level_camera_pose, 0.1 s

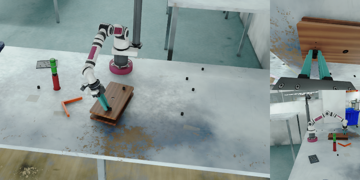R -120 1110 1252, 41 90 -15, 34 0 94, 16. Camera 1191, 2 62 79, 100 -4 0
R470777563541590485534500594016

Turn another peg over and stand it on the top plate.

R470778563541590485534500594031
